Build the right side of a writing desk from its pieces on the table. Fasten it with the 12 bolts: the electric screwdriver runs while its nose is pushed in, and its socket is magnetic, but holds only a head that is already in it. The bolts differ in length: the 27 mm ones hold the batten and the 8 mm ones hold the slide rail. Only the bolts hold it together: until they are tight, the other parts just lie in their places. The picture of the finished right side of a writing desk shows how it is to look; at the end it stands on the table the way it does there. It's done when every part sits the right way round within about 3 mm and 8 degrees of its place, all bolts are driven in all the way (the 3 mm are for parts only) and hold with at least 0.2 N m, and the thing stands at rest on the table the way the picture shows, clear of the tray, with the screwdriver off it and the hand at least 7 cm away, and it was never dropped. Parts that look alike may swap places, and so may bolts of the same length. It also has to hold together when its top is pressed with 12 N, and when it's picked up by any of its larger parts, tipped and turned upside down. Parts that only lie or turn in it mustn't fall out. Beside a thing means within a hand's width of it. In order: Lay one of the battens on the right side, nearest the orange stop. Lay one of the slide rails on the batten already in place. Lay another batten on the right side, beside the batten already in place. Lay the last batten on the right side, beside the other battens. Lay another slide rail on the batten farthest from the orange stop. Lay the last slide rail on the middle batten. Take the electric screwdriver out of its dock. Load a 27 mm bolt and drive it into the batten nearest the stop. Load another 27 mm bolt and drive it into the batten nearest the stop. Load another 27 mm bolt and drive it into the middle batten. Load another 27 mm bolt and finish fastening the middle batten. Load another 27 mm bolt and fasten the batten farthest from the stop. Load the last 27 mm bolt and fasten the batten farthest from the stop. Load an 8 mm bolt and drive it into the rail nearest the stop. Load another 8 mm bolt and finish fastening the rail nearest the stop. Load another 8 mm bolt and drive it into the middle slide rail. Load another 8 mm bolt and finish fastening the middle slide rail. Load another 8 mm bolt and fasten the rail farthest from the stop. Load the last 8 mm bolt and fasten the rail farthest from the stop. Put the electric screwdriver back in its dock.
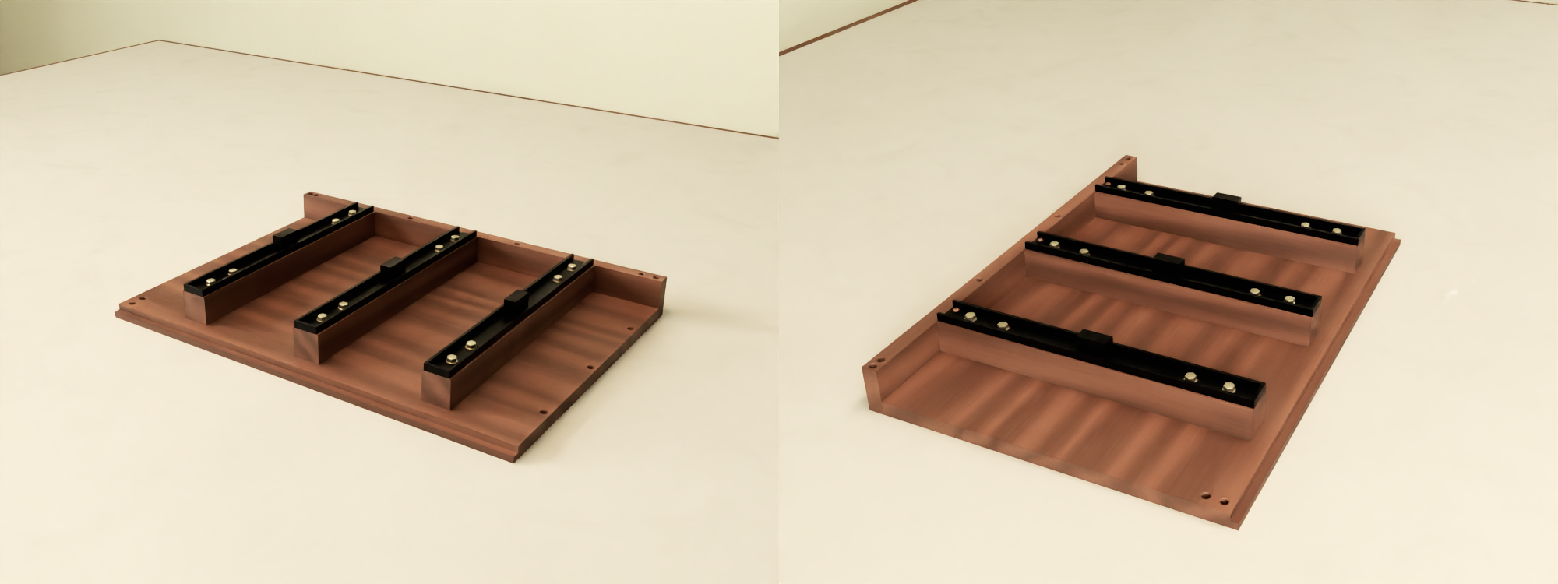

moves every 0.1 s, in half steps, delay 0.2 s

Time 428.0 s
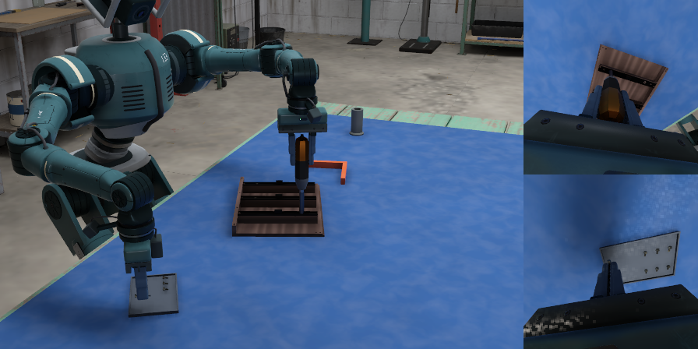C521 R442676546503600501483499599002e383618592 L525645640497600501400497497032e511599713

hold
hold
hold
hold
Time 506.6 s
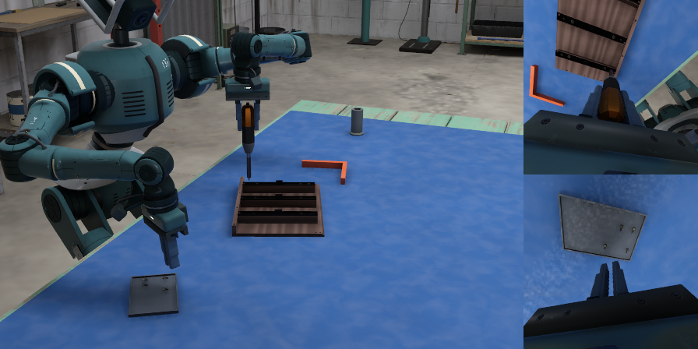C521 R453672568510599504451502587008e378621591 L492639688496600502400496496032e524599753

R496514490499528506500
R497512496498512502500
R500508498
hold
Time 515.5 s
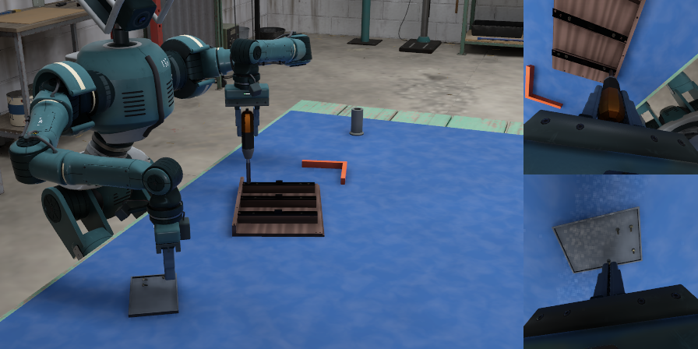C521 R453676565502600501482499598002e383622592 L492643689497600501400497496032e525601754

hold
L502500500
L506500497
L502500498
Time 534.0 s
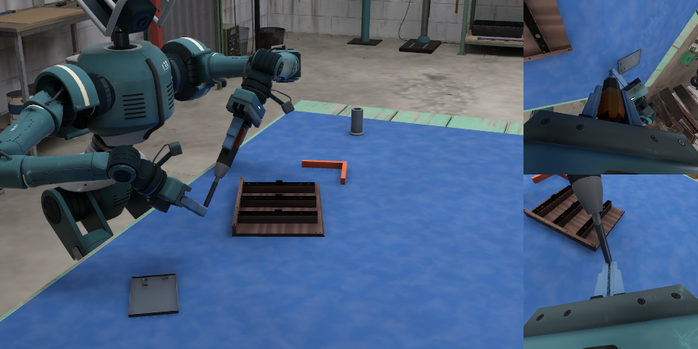C521 R468659605567567532559479422002e356629595 L482631624459576450477438425032e516605722

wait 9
L500500500495510493500
L502500502484530480500
L502500502474550468500
L502500500466566457500
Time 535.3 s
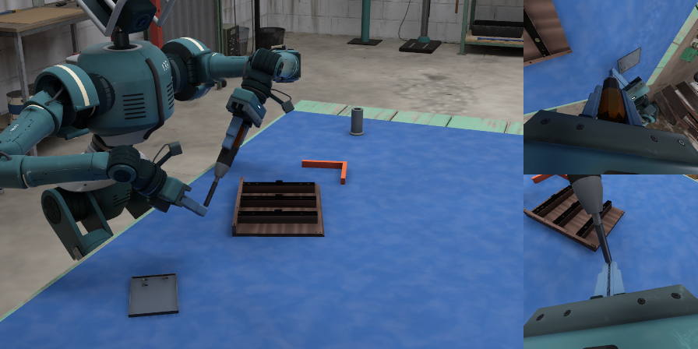C521 R468659605567566533559479422002e356629595 L482631624459576450470437428032e516605722

L500500500463576452500
L500500498463576450500
L500502498463576452500
L500502498463574454500
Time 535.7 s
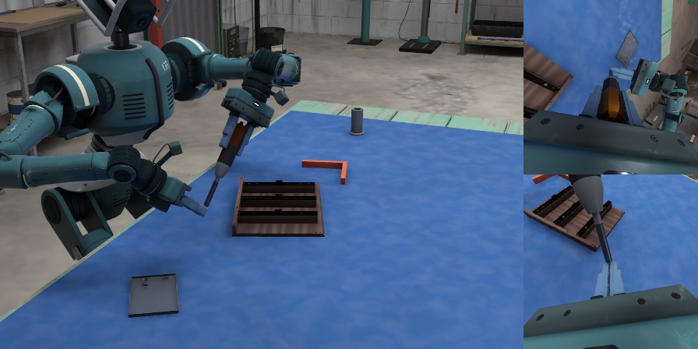C521 R468659605567566533559479422001e356629595 L483631624458577452423441474032e516607721

L500502498471554464500
L500500498492516489500
L500500498505492503500
L498500498505490503500
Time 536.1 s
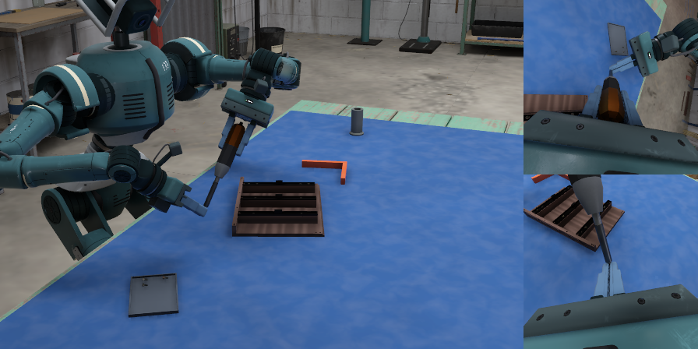C521 R468659605567567533559479422001e356629595 L483631623458578454409465524032e515609720

hold
hold
hold
hold
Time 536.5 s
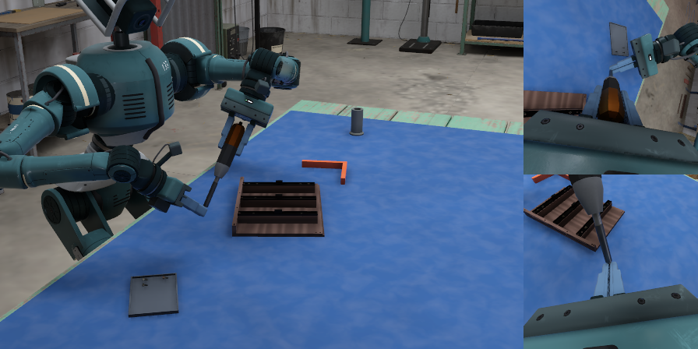C521 R468659605567567533559479422001e356629595 L483631623458578454409462518032e515609720

hold
hold
hold
hold
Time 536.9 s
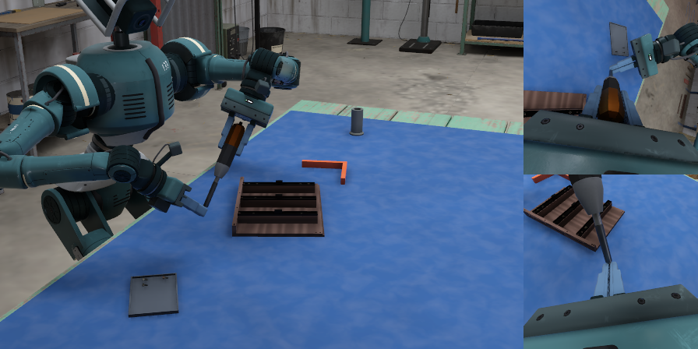C521 R468659605567567533559479422001e356629595 L483631623458578454409462518032e515609720

hold
hold
hold
L500502500500498500500
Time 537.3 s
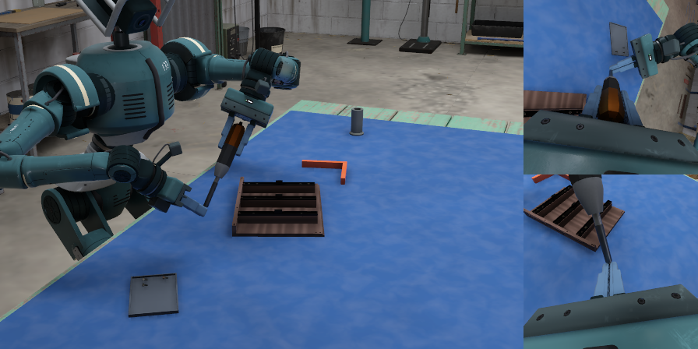C521 R468659605567567533559479422001e356629595 L483631623458578454409462518032e515609720

L500500500508482511500
L502500502518462523500
L500500502526442534500
L500498500534428543500
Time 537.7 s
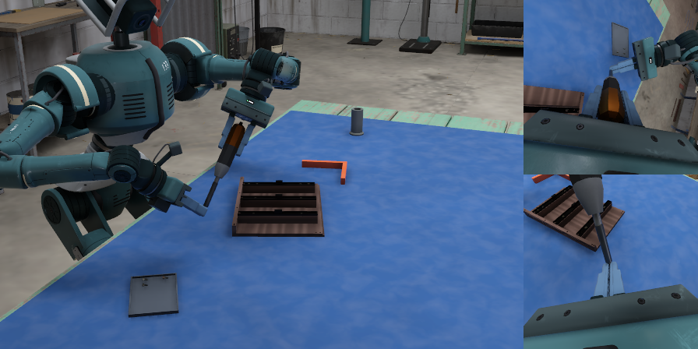C521 R468659605567566533559479422001e356629595 L483631623458578454411456508032e515609720

L500496500538424546500
L498498498539422548500
L498498498537424546500e499480504
Re500498498 L500498500534428543500
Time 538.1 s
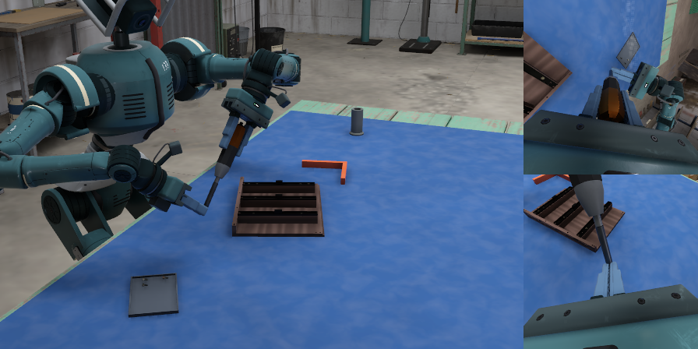C521 R468658605567566533559479422001e356629595 L483631624458577451440436451032e516607721

L500496500518460523500
L500496500500496502500
L500500498495510495500
hold
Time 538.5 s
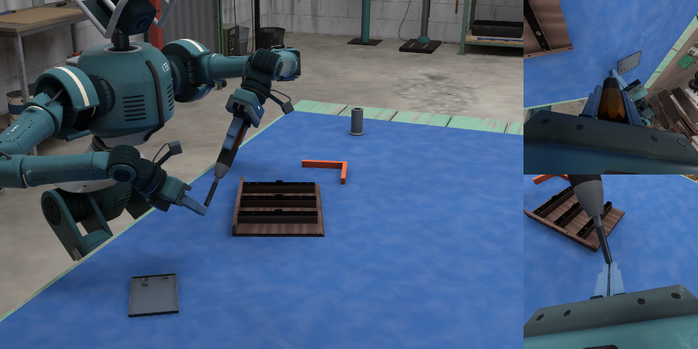C521 R468658605567566533559479422002e356629595 L482631624459576450480439423032e516604722

L500498500
hold
hold
R500502500500500500514
R500502500500500500507
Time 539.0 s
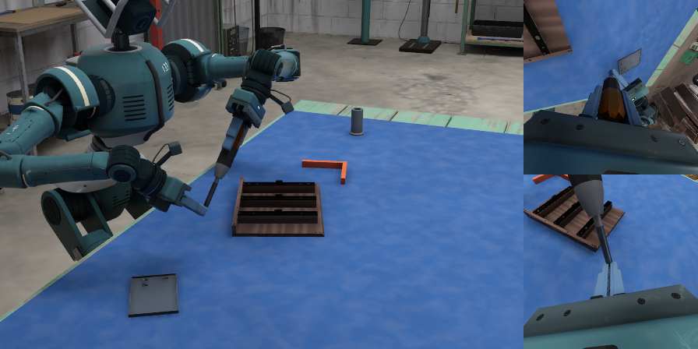C521 R468658605567566533559479422002e356629595 L482631624459576450476438425032e515604721

hold
hold
hold
hold
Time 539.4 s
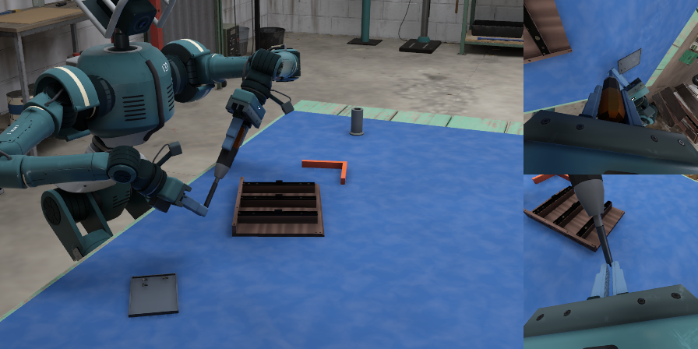C521 R468659605567566533559479422007e356629595 L482631624459576450476438425032e515604721

hold
hold
hold
hold
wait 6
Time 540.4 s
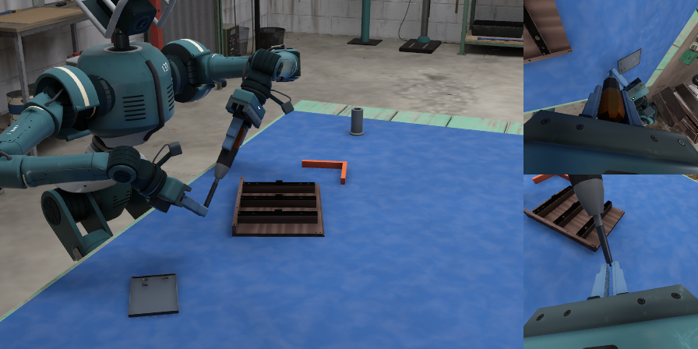C521 R468659605567566533559479422007e356629595 L482631624459576450476438425032e515604721

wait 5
R498496500
R493494497
R489492494503504504500 L505498505500502498500
R484492491507510507500 L512498512501506494500
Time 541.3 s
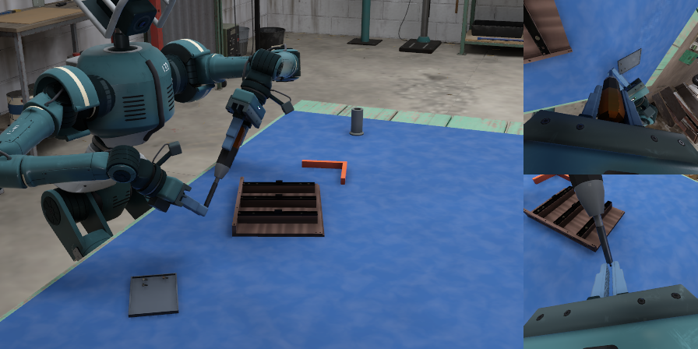C521 R468658605567566533559479422007e356629595 L482631624459576450476438425032e515604721

R483494485517524517500 L527500526502518486500
R482500479529538527500 L546504541504528477500
R481508473539552536500 L565506556505538469500
R481514471542560541500 L574508564508546464500
